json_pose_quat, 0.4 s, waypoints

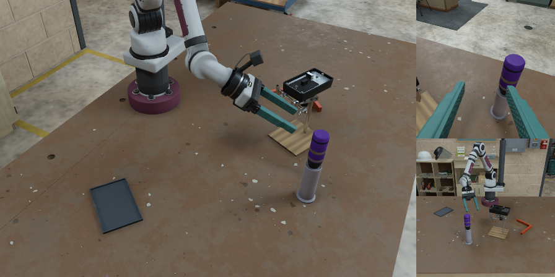R 497 -132 203, 82 27 -50, 31 -95 -1, 58. Camera 682 -855 767, -37 66 -66, 87 49 1
{"arm": {"position": [0.497, -0.132, 0.203], "rotation": [0.084, -0.855, -0.131, -0.495], "gripper": 0.058}}

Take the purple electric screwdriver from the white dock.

{"arm": {"position": [0.527, -0.166, 0.152], "rotation": [0.045, -0.853, -0.073, -0.516]}}
